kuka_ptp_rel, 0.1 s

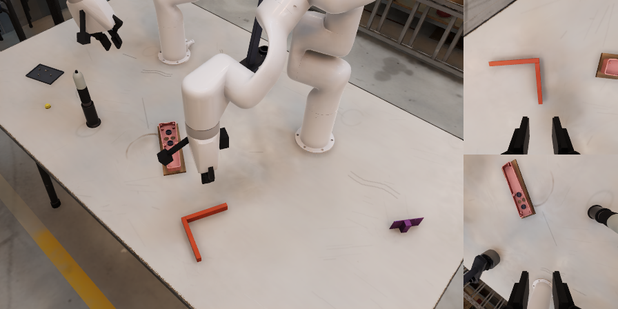R joints 60 -21 -40 121 2 84 -12, 391 -199 298, -24 19 -95, 52 -80 -29, 29. L joints -15 -5 22 128 2 56 -24, 490 271 190, 0 0 -100, -50 -87 0, 28. Camera 933 750 1001, -49 -43 -76, -67 74 1

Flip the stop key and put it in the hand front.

R: PTP_REL {A1 -2.10, A2 0.03, A3 0.45, A4 -0.51, A5 -0.94, A6 0.20, A7 7.19}
